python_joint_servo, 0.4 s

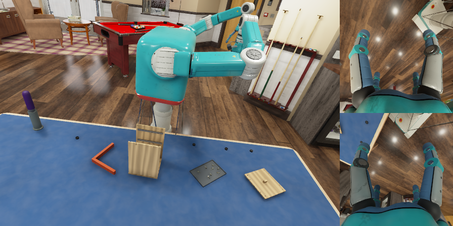R joints 95 16 -50 91 95 -113 8, 355 36 387, 0 0 -100, 4 100 0, 126, tips 0 -73 123, 72 0 123, 0 72 123, -72 0 123. L joints 74 85 -41 95 -77 115 -61, 412 445 428, 0 0 -100, -4 -100 0, 126, tips 0 73 123, 73 0 123, 0 -73 123, -73 0 123. Torso joints 475. Base. Camera 141 -981 695, -8 83 -55, 98 17 11
right.servo_j([1.666, 0.272, -0.868, 1.582, 1.652, -1.968, 0.139])
right.gripper.move(0.126)
right.move_thumb(0.000, -0.073, 0.123)
right.move_index(0.072, 0.000, 0.123)
right.move_middle(0.000, 0.072, 0.123)
right.move_ring(-0.072, 0.000, 0.123)
left.servo_j([1.288, 1.492, -0.717, 1.654, -1.338, 2.012, -1.060])
left.gripper.move(0.126)
left.move_thumb(0.000, 0.073, 0.123)
left.move_index(0.073, 0.000, 0.123)
left.move_middle(0.000, -0.073, 0.123)
left.move_ring(-0.073, 0.000, 0.123)
torso.move(0.475)
base.move(0.000, 0.000, 0.000)

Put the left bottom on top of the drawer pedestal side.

right.servo_j([1.663, 0.274, -0.867, 1.588, 1.650, -1.967, 0.127])
left.servo_j([1.278, 1.510, -0.710, 1.677, -1.324, 2.009, -1.042])
base.move(-0.002, 0.002, -0.038)
